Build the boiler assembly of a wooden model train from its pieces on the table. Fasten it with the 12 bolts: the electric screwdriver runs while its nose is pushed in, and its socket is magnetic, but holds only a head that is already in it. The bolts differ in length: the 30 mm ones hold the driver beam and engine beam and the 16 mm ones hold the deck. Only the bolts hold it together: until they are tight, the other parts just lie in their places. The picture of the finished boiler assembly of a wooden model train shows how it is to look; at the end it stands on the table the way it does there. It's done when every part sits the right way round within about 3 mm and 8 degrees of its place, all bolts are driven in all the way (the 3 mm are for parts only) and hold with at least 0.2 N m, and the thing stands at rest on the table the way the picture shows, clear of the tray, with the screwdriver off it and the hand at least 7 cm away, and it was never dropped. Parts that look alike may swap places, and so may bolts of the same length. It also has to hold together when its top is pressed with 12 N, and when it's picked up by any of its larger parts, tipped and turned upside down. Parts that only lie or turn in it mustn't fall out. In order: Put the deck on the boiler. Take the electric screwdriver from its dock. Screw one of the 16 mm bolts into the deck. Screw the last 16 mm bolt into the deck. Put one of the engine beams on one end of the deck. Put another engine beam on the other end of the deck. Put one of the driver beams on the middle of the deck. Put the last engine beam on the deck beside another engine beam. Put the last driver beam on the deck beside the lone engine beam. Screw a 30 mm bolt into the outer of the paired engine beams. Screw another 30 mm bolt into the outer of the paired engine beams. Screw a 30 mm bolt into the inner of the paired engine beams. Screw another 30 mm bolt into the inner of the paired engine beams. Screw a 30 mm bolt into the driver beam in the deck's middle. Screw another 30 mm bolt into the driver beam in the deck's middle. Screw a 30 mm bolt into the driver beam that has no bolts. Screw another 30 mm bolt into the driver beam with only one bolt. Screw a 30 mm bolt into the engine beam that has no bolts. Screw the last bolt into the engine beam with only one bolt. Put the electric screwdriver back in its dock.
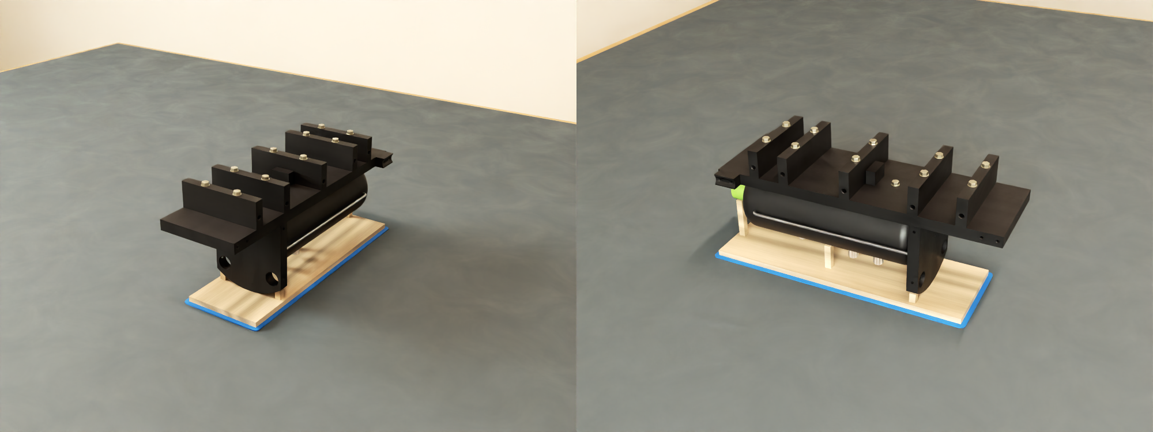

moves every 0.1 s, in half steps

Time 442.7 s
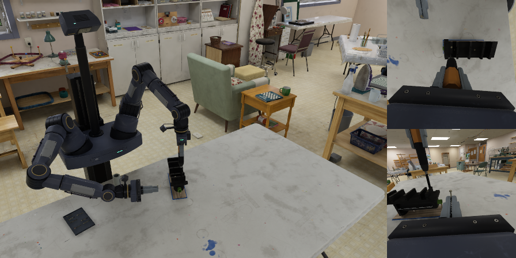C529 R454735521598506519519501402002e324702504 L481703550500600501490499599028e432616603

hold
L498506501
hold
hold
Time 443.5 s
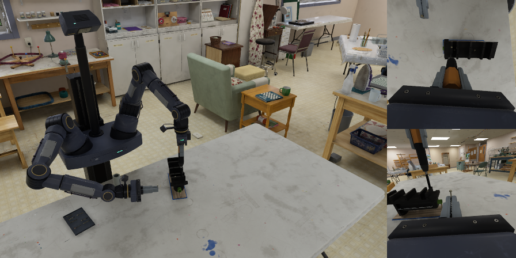C529 R454735521598506519519500402002e324702504 L481703550499600501489499599028e432616603

hold
hold
hold
hold
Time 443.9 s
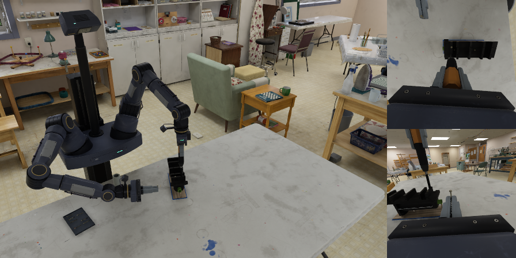C529 R454735521598506519519500402002e324702504 L481703550499600501490499599028e432616603

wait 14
L499504502
L499498502
L498490501500504500500
L495478497500512500500
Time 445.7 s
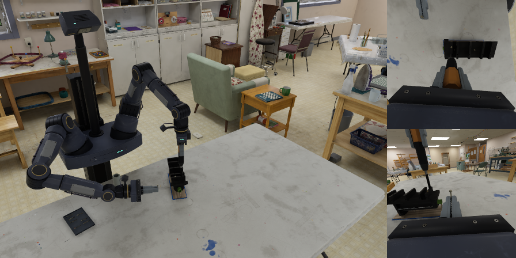C529 R454735521598506519519501402002e324702504 L481703550500600501491499600028e432616604

L487462491500524500500
L476448480498536501500e490492503
L470454473500546500500
L462460463500556500500
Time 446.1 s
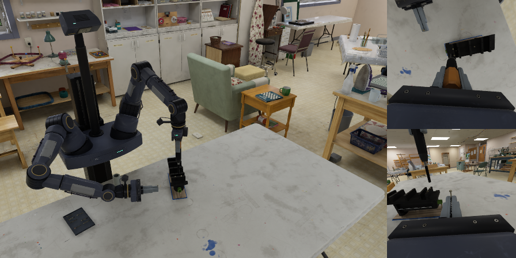C529 R454735521598506519519500402002e324702504 L477694545500600501517499599028e430614605

L457466458500560500500
L456470456500558500500
L454474455500558500500
L454478455500558500500
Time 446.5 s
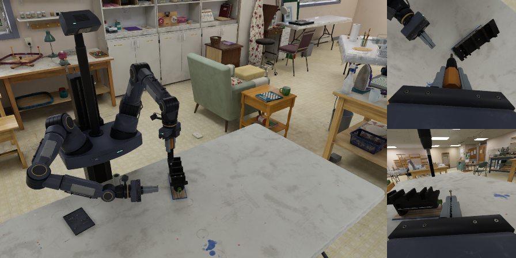C529 R454735521598506519519500402002e324702504 L468688535500600501559499581028e428615602

L454480455498556501500
L455484459498558501500
L458492462500558500500
L462502467500556500500
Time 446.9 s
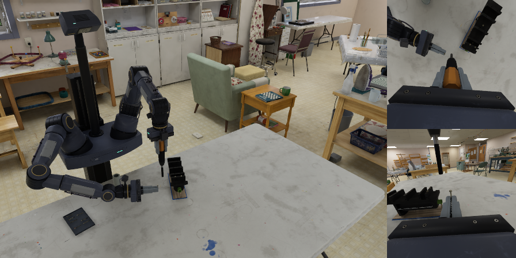C529 R454735521598506519519501402002e324702504 L458685525500600501588500548028e427618597

L469510471500550500500
L478516481498538501500
L487520491500522500500
L496516499500510500500
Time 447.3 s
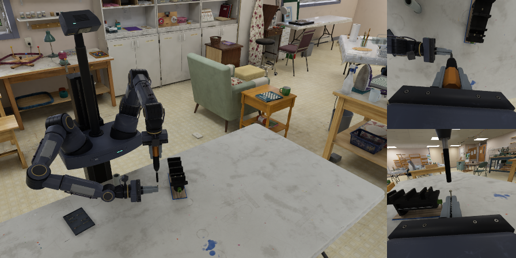C529 R454735521598506519519501402002e324702504 L453689520500600501598500520028e427620594

L499508502
L501502502
L501500502
hold
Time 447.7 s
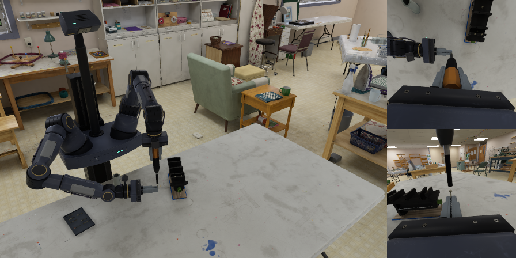C529 R454735521598506519519501402002e324702504 L453690520500600501598500519028e427621594

L499498502
hold
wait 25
L501500504
L501502504
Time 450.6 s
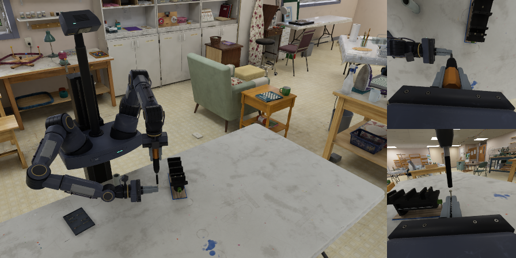C529 R454735521598506519519501402002e324702504 L453691520500600501598500519028e427621594

L501502504
L499502502
L499502502
L499502502
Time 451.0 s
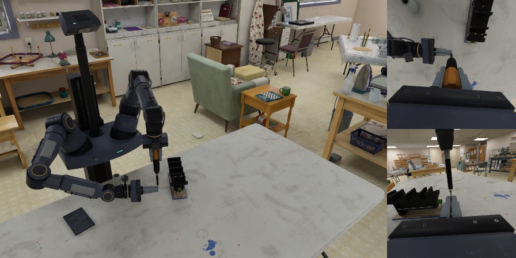C529 R454735521598506519519501402002e324702504 L454692520500600501598500519028e428621594

L499502502
hold
L501500504500498500500
L501500504500478500500
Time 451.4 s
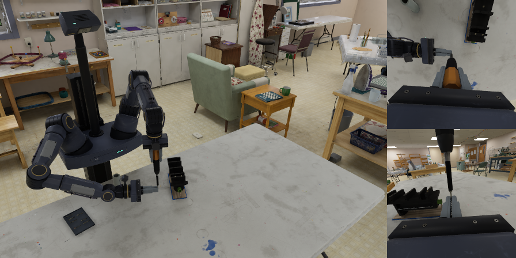C529 R454735521598506519519501402002e324702504 L454693520499600501598500522028e428621594

L499500502500452500500
L499498502500428500500
R499496502 L499496502498412501500
L499498502498406499500
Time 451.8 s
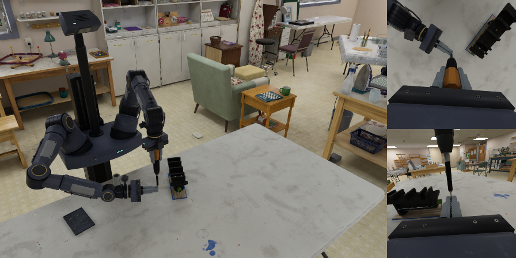C529 R454735521598506519519501402002e324702504 L454693521499600500570500571028e425621593

L499498502499400498500e473502487
L499498502500400500500
L499500502498398501500
L499500502498398499500
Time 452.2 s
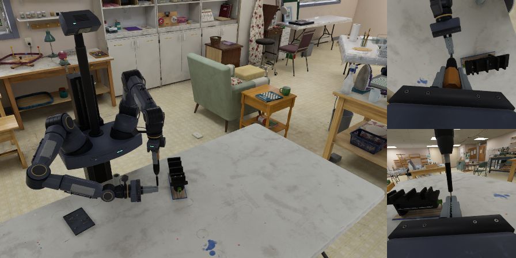C529 R454735521598506519519501402001e324702504 L454693521500600500501500600028e420620591

L499498502499398498500
L499498502500398500500
L499498502498398501500
L499498502498400499500
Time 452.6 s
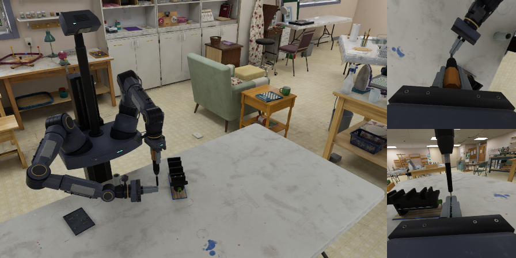C529 R454735521598506519519501402001e324702504 L453694521500600501431499572028e415621588

L499498502499402498500e474512482
L501498502500410500500
L501498502499422498500
L499498502499444498500
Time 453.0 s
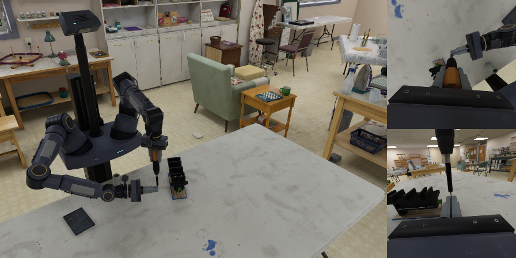C529 R454735521598506519519501402001e324702504 L453693521500600501401500517028e410623586

L499498502499468498500
L501498502
L501496502498496501500
L501494502
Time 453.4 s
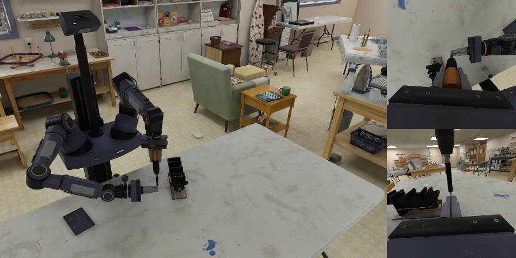C529 R454735521598506519519501402001e324702504 L453693521500600501400500507028e410623585

hold
hold
hold
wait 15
R501500502500500500514
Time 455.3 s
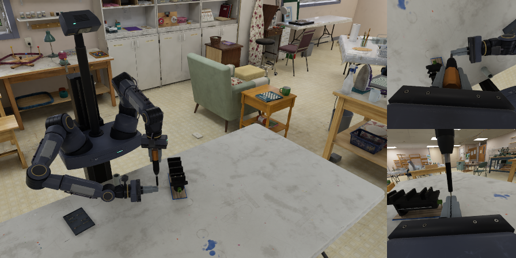C529 R454735521598506519519501402001e324702504 L453693521500600501400500507028e410623585

R501500502500500500508 L501498502
L501500502
hold
hold
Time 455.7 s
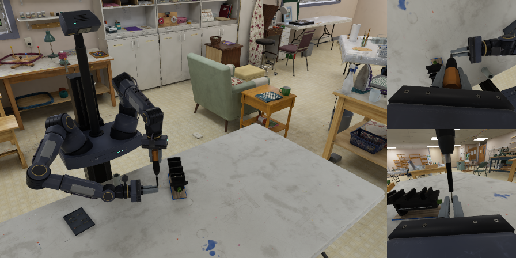C529 R454735521598506519519501402008e324702504 L453694521500600500400500507028e410623585

hold
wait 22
R496498501 L500494506500504500500
R490496501 L503490510500510500500
R479498500494500502500 L509484516500520500500
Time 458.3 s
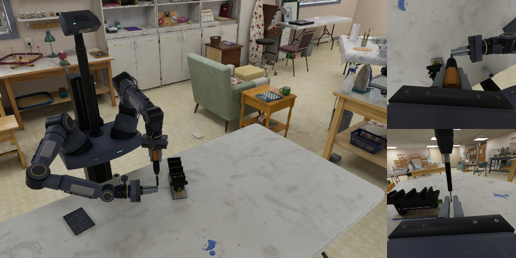C529 R453735521598506519519501402008e323702504 L453693521500600501400500509028e410623586

R470502496485498504500 L518478528500534500500
R463504496473496506500 L528476540500546500500
R459508493459496508500 L540476553500556500500
R458512491449492510500 L547480564500562500500
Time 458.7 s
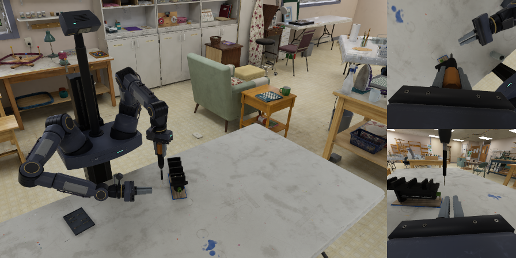C529 R445736519597514519521481404008e316697503 L460689529500600501410500543028e414618592

R460514493443488512500 L549486569500564500500
R460516493437486514500 L554490572500568500500
R460516493439484513500 L551496569500566500500
R460514491441480513500 L547504564500566500500
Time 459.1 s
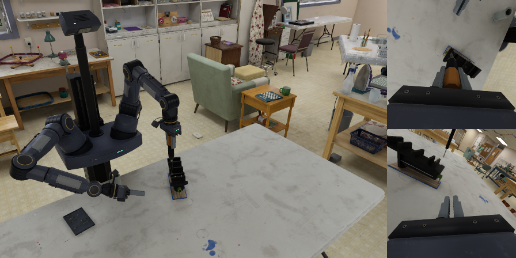C529 R436740517593531518534444424008e312686502 L471687544500600500442500581028e422612604

R460512493441478513500 L542510559501562502500
R459512493442476514500 L536516554501558502500
R458514491444474516500 L525520538500546500500
R457514489446470513500 L517520524499532498500
